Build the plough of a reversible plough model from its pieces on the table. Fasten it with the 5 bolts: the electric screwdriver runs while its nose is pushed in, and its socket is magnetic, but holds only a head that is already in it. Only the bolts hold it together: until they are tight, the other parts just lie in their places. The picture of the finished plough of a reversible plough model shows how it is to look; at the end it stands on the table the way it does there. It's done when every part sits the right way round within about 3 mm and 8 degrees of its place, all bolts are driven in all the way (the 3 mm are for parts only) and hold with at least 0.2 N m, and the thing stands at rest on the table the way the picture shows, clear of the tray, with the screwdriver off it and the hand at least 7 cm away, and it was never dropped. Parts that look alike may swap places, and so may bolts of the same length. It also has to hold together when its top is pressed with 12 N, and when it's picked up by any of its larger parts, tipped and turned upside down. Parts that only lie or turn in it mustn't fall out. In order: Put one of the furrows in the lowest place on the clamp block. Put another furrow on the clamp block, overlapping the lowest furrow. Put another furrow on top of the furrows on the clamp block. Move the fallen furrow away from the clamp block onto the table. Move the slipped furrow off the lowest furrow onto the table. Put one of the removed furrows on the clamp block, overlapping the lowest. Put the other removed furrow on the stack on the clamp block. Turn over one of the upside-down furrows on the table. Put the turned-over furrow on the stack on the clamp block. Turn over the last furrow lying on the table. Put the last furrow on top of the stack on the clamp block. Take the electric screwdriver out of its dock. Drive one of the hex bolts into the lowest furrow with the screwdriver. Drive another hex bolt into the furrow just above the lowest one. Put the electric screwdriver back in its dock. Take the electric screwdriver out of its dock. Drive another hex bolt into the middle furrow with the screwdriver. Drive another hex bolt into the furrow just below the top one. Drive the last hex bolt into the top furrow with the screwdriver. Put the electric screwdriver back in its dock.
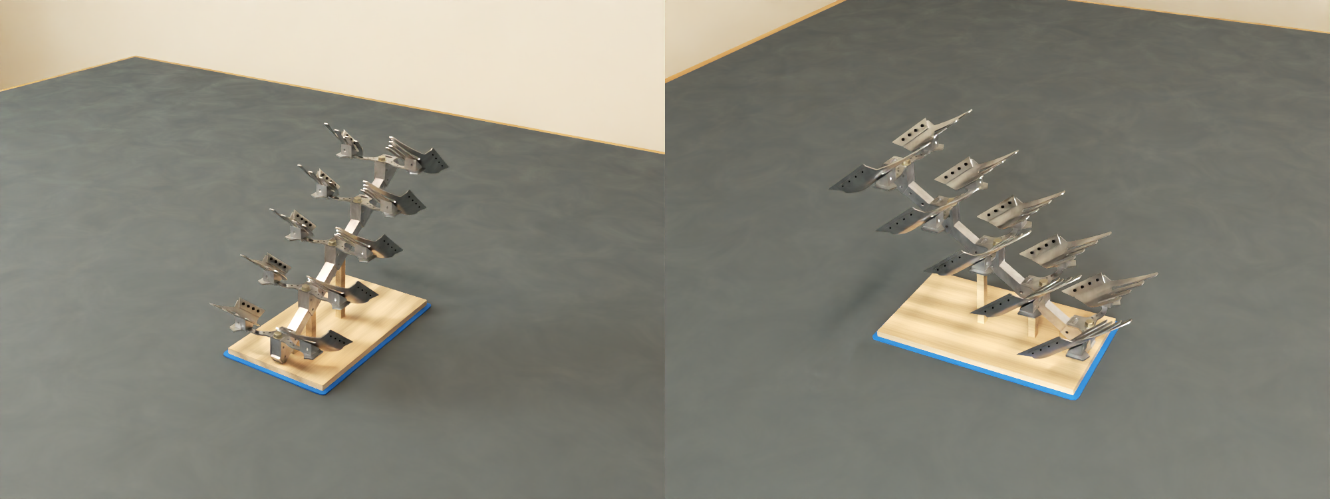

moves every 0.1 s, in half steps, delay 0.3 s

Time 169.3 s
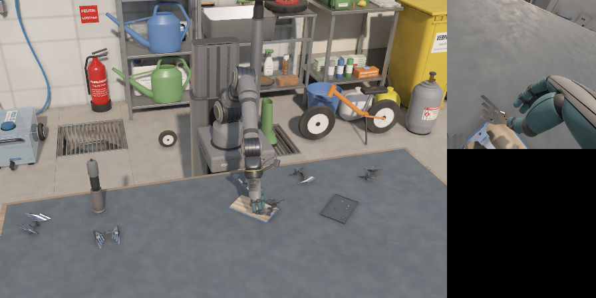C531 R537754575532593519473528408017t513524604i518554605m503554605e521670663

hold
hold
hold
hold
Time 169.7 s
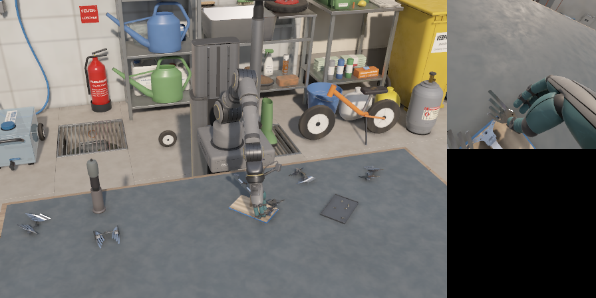C531 R539759576531593520475528407017t513524604i518554605m503554605e521671662

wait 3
Rt500502500i500497500m500498500
Rt500504500i500496500m500496500
Ri500496500
Rt500504500i500496500m500496500
Rt500503500i500496500m500496500
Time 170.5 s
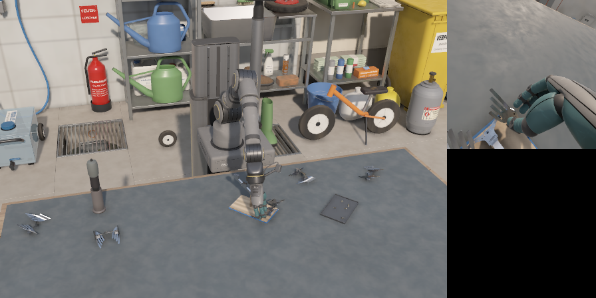C531 R539760576531593519475528407016t513525604i518554605m503554605e521671661

Rt500503500i500495500m500496500
Rt500504500i500495500m500496500
Ri500495500m500496500
Ri500496500m500496500
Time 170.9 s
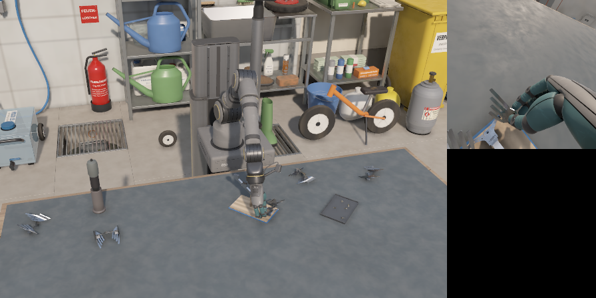C531 R539760576531593519475528407007t513529604i518548605m503549605e521671661

Rt500502499i499497499m500500499
Rt501507497i499495497m500500499
Rt501511496i499493496m500499498
Ri500495497
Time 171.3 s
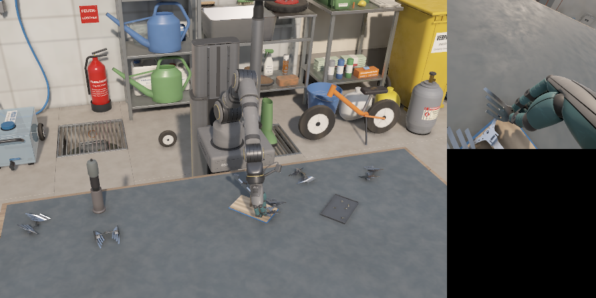C531 R539760576531593519475528407001t513531605i518545606m503544605e521671661

Rt501512496i500494497m500497499
hold
hold
hold
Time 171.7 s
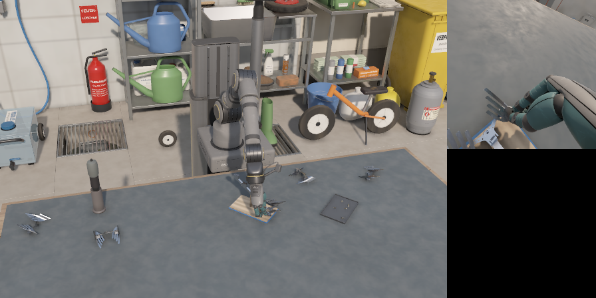C531 R539760576531593519475528407000t513532604i518542605m503544604e521671661

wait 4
R499496502500504500500
R497494503503508503500
R496492501507510510500
R496490499509510516500
